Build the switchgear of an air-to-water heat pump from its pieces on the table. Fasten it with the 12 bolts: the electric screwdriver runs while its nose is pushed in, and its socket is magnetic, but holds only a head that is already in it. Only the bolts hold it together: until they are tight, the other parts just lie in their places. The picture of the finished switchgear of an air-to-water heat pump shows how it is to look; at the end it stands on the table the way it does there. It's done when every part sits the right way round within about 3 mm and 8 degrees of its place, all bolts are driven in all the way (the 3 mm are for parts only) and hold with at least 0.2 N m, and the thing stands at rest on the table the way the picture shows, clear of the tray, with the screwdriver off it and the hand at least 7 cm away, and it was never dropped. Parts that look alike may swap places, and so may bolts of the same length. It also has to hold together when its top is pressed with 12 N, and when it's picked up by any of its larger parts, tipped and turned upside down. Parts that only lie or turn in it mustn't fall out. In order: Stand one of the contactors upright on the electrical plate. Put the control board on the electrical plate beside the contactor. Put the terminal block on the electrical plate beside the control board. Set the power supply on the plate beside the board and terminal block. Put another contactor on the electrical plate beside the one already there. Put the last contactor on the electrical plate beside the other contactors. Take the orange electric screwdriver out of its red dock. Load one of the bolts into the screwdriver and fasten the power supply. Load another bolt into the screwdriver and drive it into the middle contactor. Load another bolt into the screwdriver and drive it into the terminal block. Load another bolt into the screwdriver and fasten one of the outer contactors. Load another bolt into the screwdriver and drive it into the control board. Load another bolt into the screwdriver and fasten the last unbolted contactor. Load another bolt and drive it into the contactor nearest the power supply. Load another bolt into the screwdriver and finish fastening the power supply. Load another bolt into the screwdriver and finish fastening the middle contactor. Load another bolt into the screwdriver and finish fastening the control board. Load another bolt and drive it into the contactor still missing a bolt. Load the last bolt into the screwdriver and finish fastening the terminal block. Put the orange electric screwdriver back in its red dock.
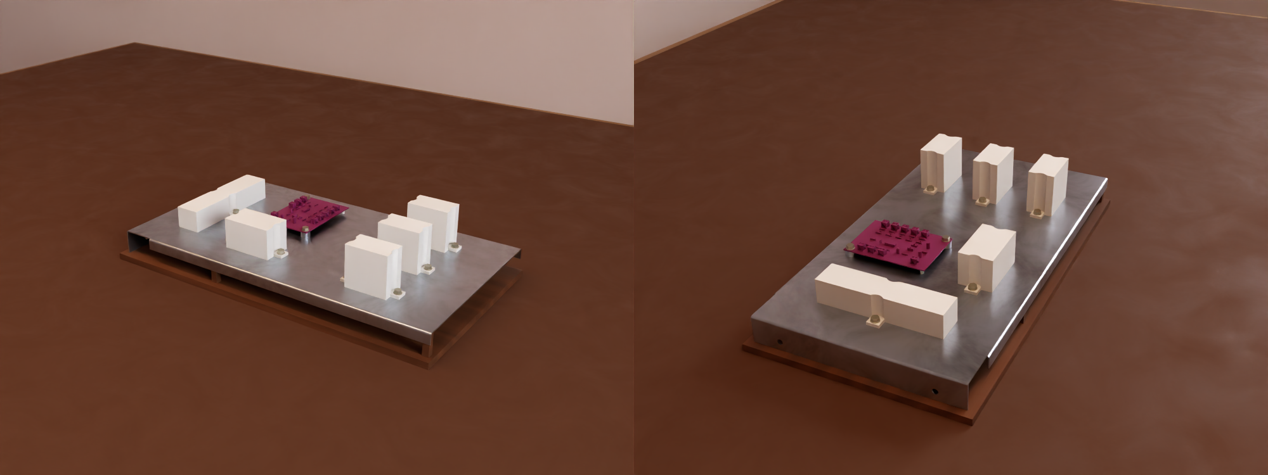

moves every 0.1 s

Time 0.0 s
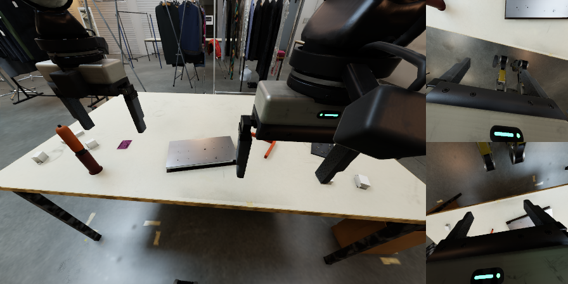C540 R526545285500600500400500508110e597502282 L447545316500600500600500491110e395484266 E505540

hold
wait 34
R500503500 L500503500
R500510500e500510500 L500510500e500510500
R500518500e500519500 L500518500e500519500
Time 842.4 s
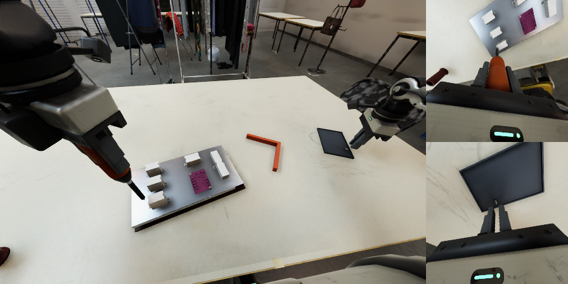C546 R630598340500600500541500591010e624536268 L459549285500600500594500465034e390509271 E492546

hold
hold
hold
hold
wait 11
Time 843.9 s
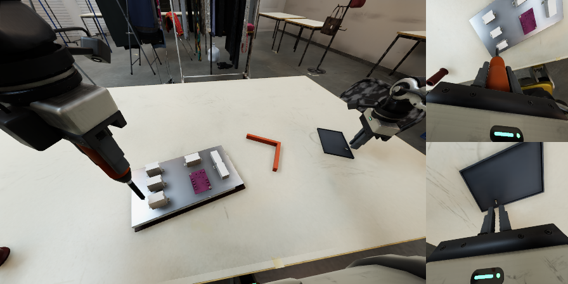C546 R630598340500600500541500591010e624536268 L459549285500600500594500465034e390509271 E492546

hold
hold
hold
hold
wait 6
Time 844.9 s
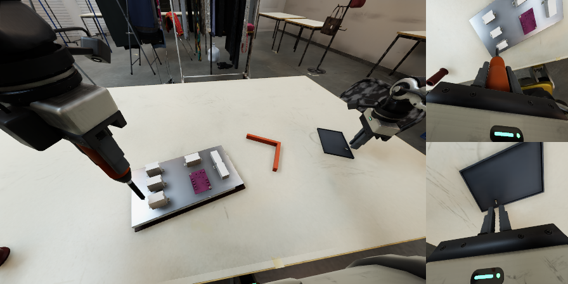C546 R630598340500600500541500591010e624536268 L459549285500600500594500465034e390509271 E492546

hold
hold
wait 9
L500501500
L501504501
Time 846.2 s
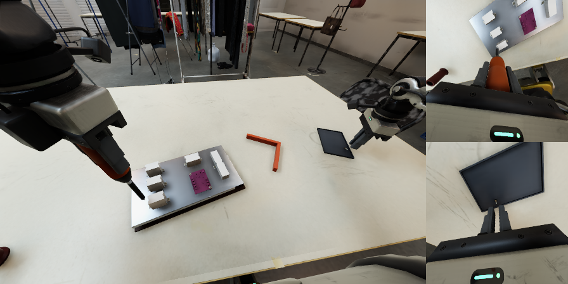C546 R630598340500600500541500591010e624536268 L459549285500600500594500465034e390509271 E492546

L501507501
L500507500
L500504500e499500498
L500501500
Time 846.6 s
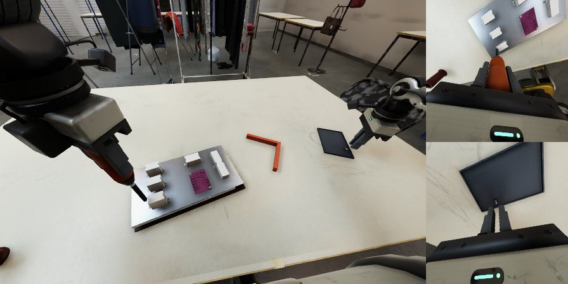C546 R630598340500600500541500591010e624536268 L459552285500600500594500465034e390510271 E492546

hold
hold
hold
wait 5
L500501500
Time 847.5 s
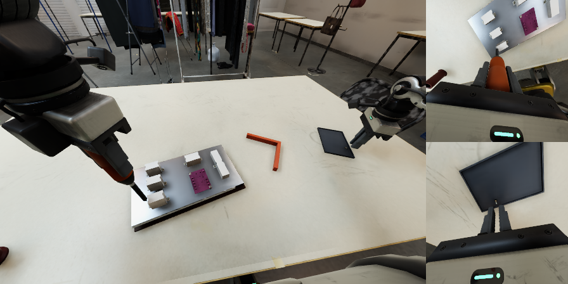C546 R630597340500600500541500591010e624535268 L459552285500600500594500465034e390509271 E492546

L500503500
L500504499
L500505499
L500505500
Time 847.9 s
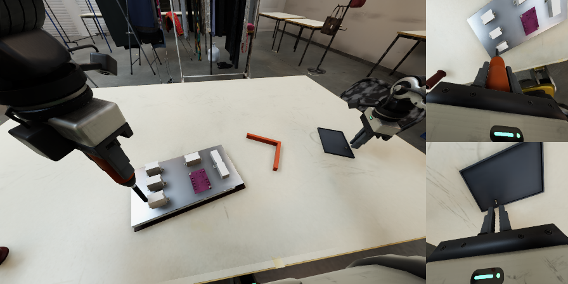C546 R630597340500600500541500591010e624535268 L459554285500600500594500465034e389510271 E492546

L500505500
L500505500
L500505499
L500504499
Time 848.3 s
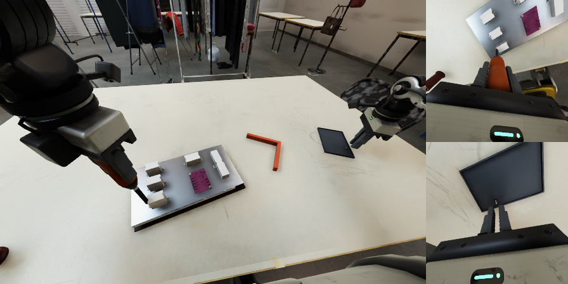C546 R630597340500600500541500591010e624535268 L459556285500600500594500465034e389512271 E492546

L500504500
L500505500
L500505500
L500503500
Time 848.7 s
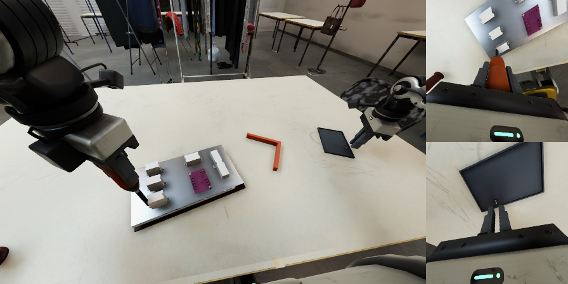C546 R630597340500600500541500591010e624535268 L459559285500600500594500465034e389513271 E492546

L500501500
L500501500
hold
hold
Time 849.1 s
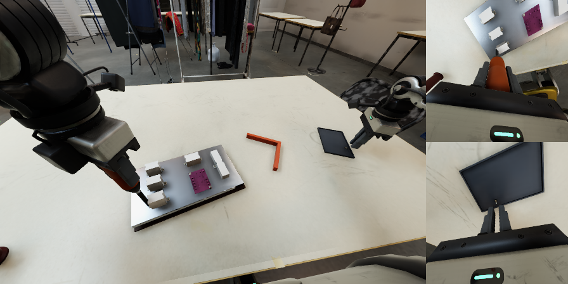C546 R630597340500600500541500591010e624535268 L459560285500600500594500465034e389513272 E492546

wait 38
L500500500
hold
L500501500
hold
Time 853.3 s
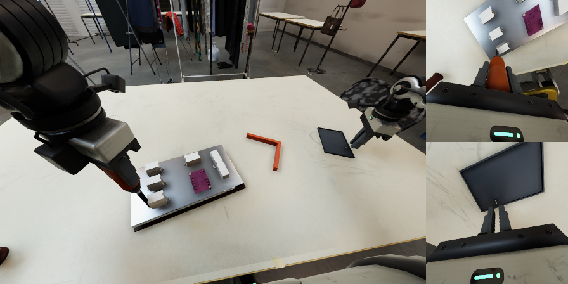C546 R630597340500600500541500591010e624535268 L459560285500600500594500465034e389514272 E492546

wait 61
L500500499
R498502501 L500502499
R496504502 L500504500
R494506503500501500500 L500506500
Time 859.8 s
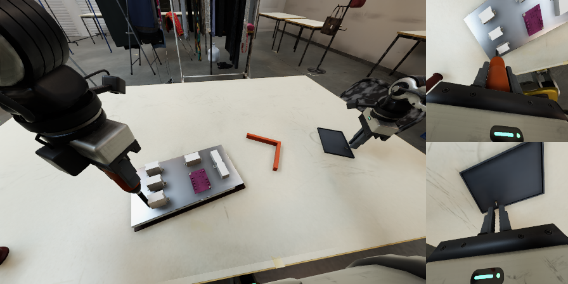C546 R629598340500600500541500591010e624536269 L459561285500600500594500465034e389514272 E492546

R494506503 L500506500
R495506503 L500505500
R496506503
R498506502500501500500 L500505500
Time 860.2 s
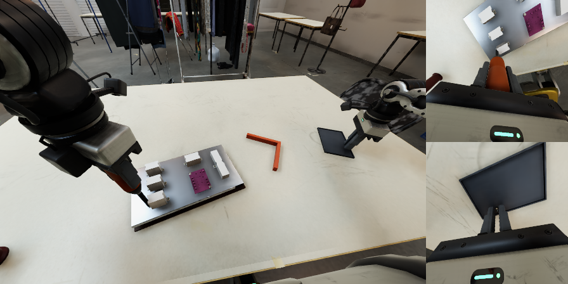C546 R627601342500600500542500591010e623537270 L459562285500600500594501465034e389514272 E492546

R499504501
R500503500 L500505500
R500502500
L500505500
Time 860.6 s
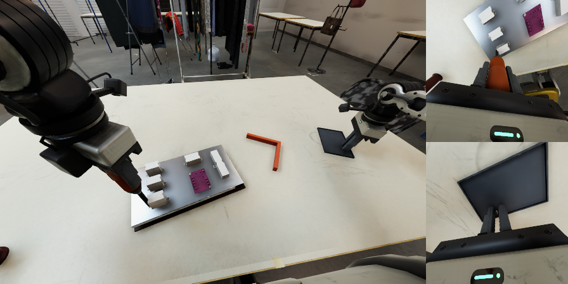C546 R627602342500600500543500590010e623537270 L459562285500600501594501465034e388514272 E492546

R500501500500500500490
L500506500
hold
hold
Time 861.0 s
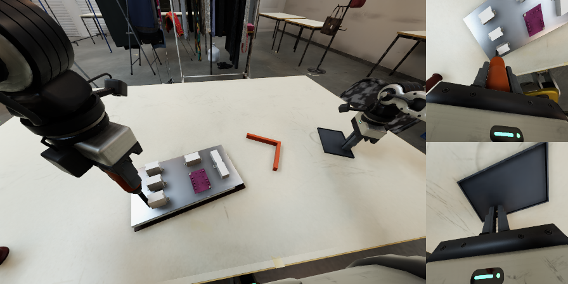C546 R627602342500600500543500590006e623537270 L459562286500600501594501465034e389515272 E492546

hold
R499500500
L499506500
R498500501
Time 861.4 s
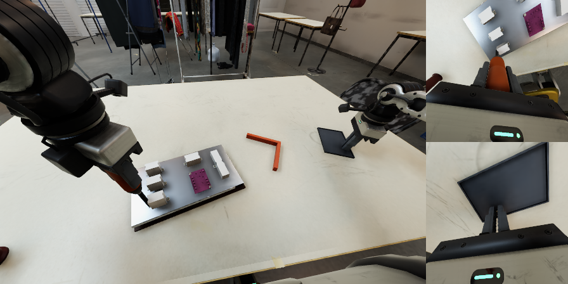C546 R627602342500600500543500590006e623537270 L459562286500600500594500465034e388515272 E492546

R496500501 L500506499
R494500502
R493499503
R493499503 L500506500
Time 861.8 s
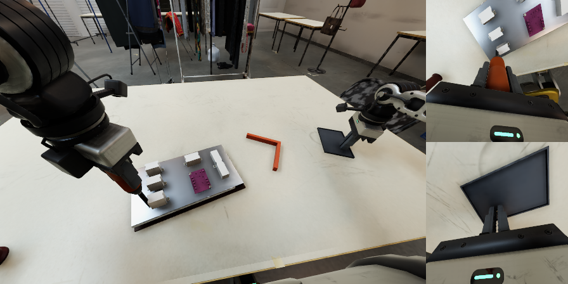C546 R624602342500600500543500590006e623537271 L459562285500600501594501465034e388515272 E492546

R494500502
hold
R499501501500500500515
R499501501500500500503
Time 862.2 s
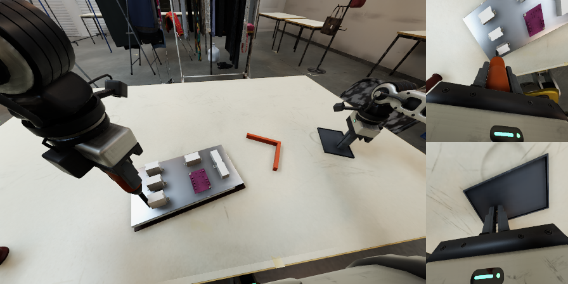C546 R623602343500600500543500590018e623538271 L459562286500600501594500465034e388515272 E492546

hold
R500500500
hold
R502500499
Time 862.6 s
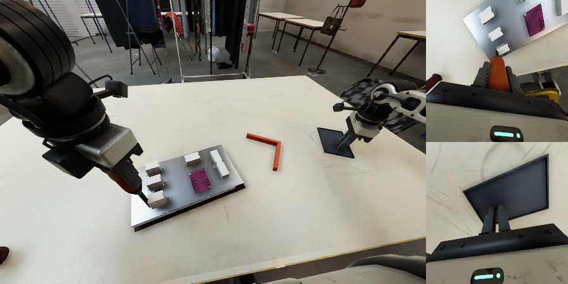C546 R623602343500600500543500590008e623538271 L459563285500600501594500465034e388515272 E492546

R503500499
R504500498
R506500497
R507501497
